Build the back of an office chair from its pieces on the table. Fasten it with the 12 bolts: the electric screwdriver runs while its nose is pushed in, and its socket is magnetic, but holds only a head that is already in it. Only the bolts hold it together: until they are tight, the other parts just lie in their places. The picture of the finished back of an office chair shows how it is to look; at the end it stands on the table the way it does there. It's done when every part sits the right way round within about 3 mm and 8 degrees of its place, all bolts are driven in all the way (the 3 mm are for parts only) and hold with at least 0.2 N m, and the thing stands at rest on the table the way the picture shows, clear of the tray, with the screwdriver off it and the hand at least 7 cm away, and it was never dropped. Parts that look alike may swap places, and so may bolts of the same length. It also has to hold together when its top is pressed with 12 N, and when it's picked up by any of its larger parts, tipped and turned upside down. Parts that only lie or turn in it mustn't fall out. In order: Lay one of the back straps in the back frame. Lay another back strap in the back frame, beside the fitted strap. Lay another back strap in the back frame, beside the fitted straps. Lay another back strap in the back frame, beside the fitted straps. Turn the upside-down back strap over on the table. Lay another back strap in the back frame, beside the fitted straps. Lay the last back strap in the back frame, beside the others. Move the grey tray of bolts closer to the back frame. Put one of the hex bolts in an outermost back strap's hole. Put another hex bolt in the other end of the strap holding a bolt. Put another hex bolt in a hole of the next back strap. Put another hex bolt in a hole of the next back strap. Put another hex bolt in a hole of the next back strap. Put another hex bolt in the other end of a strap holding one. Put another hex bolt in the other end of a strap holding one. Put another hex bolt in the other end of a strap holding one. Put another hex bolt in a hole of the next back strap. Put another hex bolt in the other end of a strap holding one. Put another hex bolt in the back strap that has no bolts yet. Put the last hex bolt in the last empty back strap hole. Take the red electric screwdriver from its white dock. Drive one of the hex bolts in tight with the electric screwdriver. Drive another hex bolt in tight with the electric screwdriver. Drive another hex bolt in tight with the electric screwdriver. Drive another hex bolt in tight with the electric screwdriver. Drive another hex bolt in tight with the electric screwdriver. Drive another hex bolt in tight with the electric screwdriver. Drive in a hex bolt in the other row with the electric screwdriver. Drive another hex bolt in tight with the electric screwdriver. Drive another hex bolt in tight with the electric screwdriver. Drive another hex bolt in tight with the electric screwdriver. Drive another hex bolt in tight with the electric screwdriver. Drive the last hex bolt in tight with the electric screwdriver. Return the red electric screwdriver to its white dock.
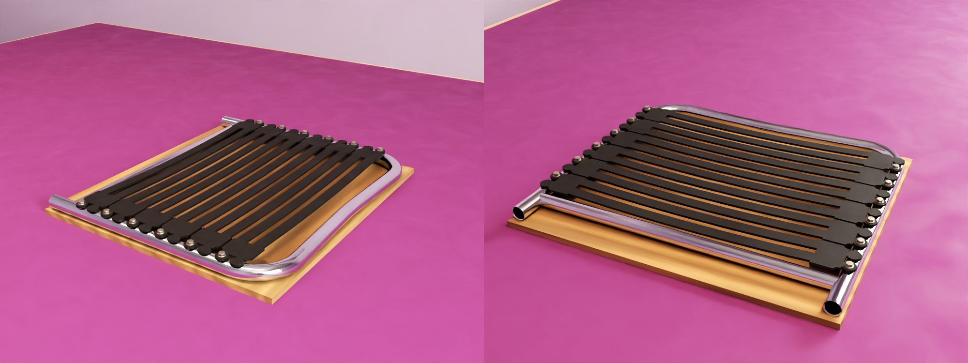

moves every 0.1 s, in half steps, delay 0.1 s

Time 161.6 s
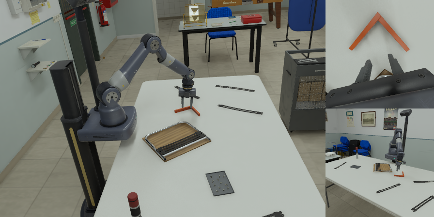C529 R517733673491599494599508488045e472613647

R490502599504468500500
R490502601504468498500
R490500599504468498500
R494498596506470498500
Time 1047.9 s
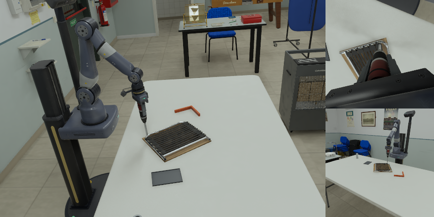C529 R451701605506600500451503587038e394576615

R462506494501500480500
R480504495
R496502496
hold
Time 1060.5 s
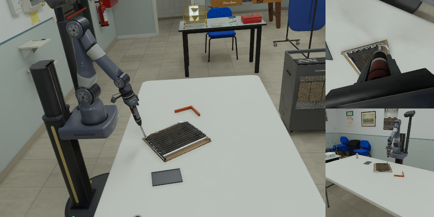C529 R443704604520598501451509587038e387575616

hold
R500498498
hold
R500500498
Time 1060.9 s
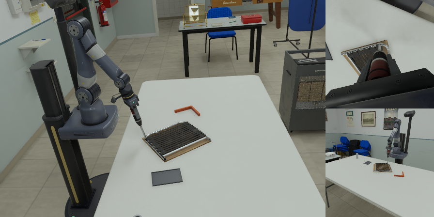C529 R443704603520598501451509587038e388575616

hold
R500498500
R498498500
hold
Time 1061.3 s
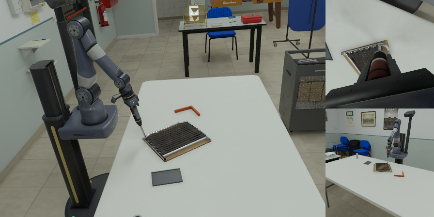C529 R443704603520598501451509587038e388575615

hold
hold
hold
hold
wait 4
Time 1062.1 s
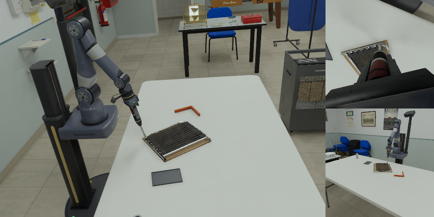C529 R443704603520598501451509587038e388575616

hold
hold
hold
hold
hold
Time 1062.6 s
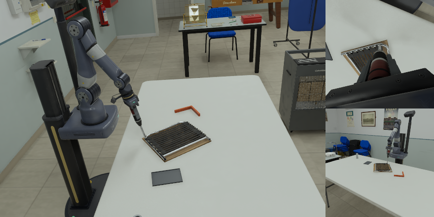C529 R443704603520598501451509587038e388575616

hold
hold
hold
hold
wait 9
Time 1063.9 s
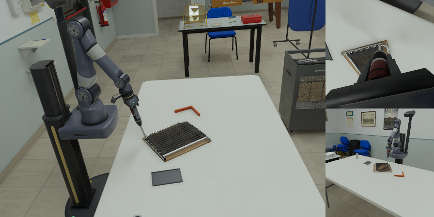C529 R443704603520598501451509587038e388575616

hold
hold
hold
hold
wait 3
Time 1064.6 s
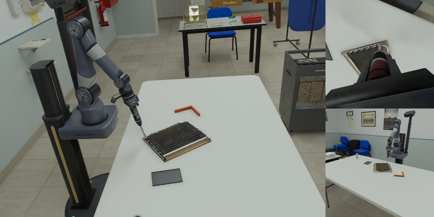C529 R443704603520598501451509587038e388575616

hold
hold
hold
hold
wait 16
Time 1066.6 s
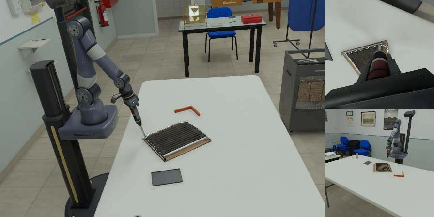C529 R443704603520598501451509587038e388575616

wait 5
R500498500
R500500500502510500500
R500500498504526500500
R500500498506534500500
R500500500508534500500
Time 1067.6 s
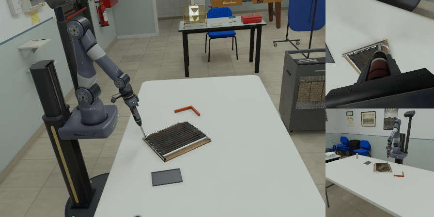C529 R443704603520598501460508591038e388575616

R500500500508536500500
R502500500506536500500
R502500502502514500500
R500500500498484500500
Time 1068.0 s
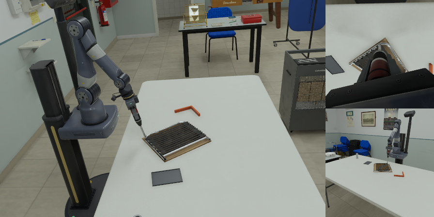C529 R443704604520598501486502599038e388575616

R500502500494468498500
R500502500494464498500
R500500500492464500500
R500500500494466500500
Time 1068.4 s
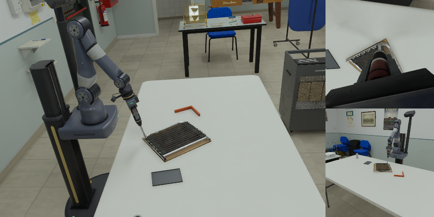C529 R443705604520598500467506594038e388575616

R500500500496476500500
R500500500498488500500
hold
hold
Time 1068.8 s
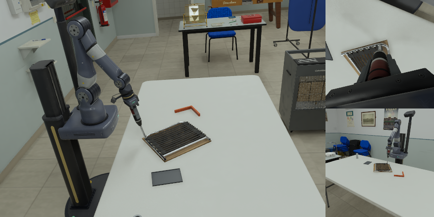C529 R443704604520598500451510587038e388575616

hold
hold
hold
hold
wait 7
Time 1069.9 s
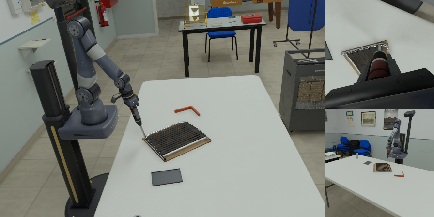C529 R443704604520598500451510586038e388575616

hold
hold
hold
hold
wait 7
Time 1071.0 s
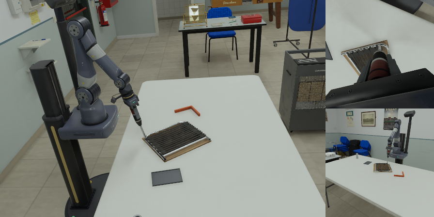C529 R443704604520598500451510586038e388575616

hold
hold
hold
hold
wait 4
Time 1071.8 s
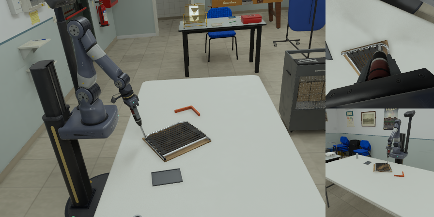C529 R443704604520598500451510586038e388575616

hold
hold
hold
hold
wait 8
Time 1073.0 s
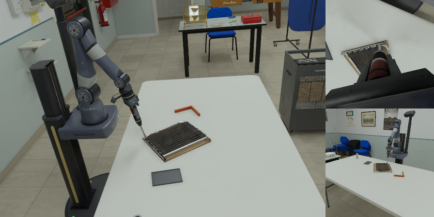C529 R443704604520598500451510586038e388575616

hold
hold
hold
hold
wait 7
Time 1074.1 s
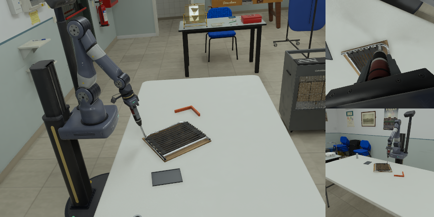C529 R443704604520598500451510586038e388575616

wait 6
R502502500
hold
R502502500
R502504500
hold
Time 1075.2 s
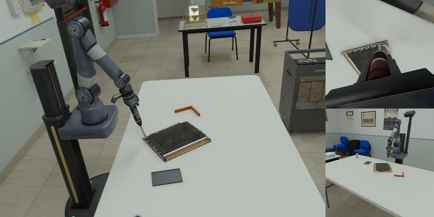C529 R443705604520598500451510586038e388575616

R502504500
hold
R500504498
hold
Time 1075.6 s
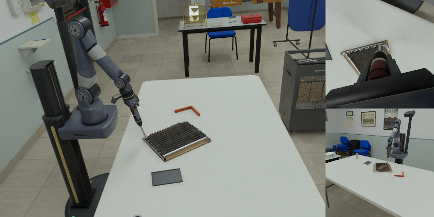C529 R443705604520598500451510586038e389576615

R500502500
R502500500
hold
hold
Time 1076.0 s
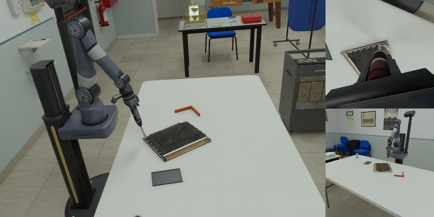C529 R443705604520598500451510586038e389576615

R500502502
hold
R500502500
hold
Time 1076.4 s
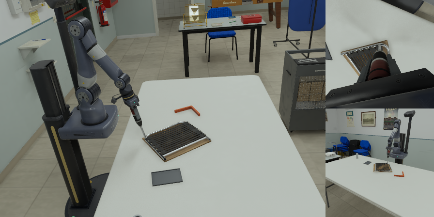C529 R443705604520598500451510586038e389576615

hold
hold
hold
hold
hold
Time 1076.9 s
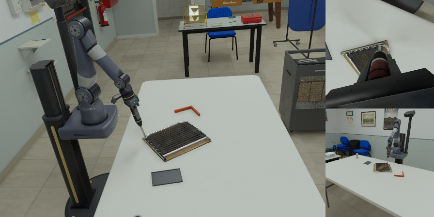C529 R443705604520598500451510586038e389576615

hold
hold
hold
hold
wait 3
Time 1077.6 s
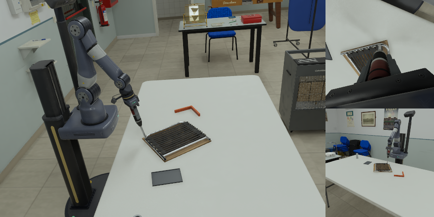C529 R443705604520598500451510586038e389576615

hold
hold
hold
hold
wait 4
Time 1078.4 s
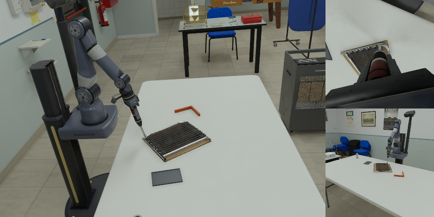C529 R443705604520598500451510586038e389576615

hold
hold
hold
hold
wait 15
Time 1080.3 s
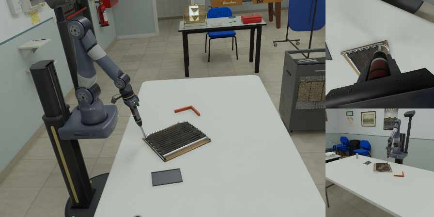C529 R443705604520598500451510586038e389576615

hold
hold
hold
hold
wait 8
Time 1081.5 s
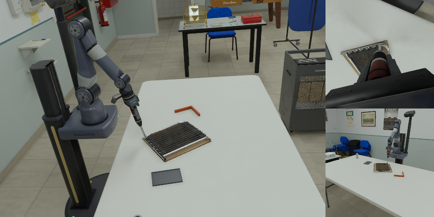C529 R443705604520598500451510586038e389576615

hold
hold
hold
hold
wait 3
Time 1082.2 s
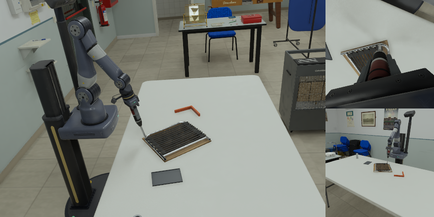C529 R443705604520598500451510586038e389576615

R500500500
R500498498
R502498498502500502500
R508496500500502506500
R512496501500500510500
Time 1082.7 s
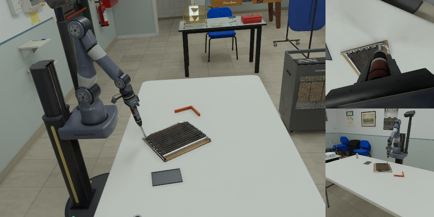C529 R444705603519598501451509587038e389576615

R514496501501500512500
R516496501501500512500
R516496499499500512500
R516496497501500512500
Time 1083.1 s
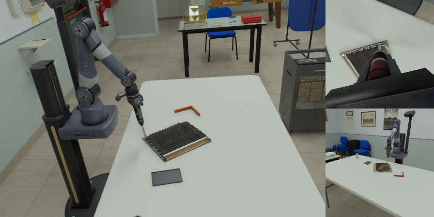C529 R447704604510600500450505587038e394576615

R516498499501500512500
R512498499498500510500
R506498500498500506500
R504498500500500504500
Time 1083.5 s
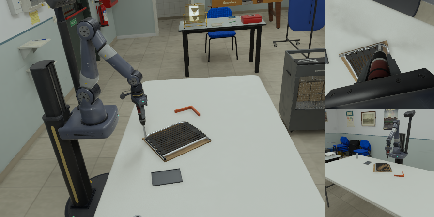C529 R450704604502600500450501587038e399578614

R502498500500500504500
hold
R500498498
hold
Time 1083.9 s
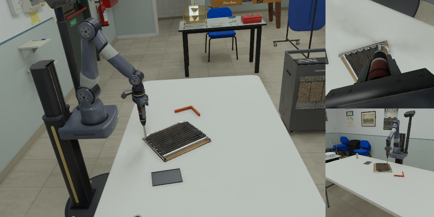C529 R451704604500600500450500587038e401578614

hold
hold
hold
hold
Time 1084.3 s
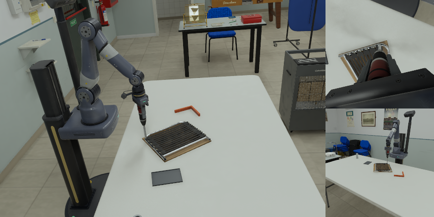C529 R451704604500600500450500587038e401578614

hold
hold
hold
hold
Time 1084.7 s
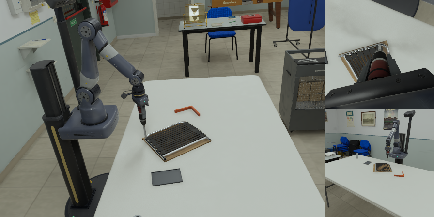C529 R451704604500600500450500587038e401578614

hold
hold
hold
hold
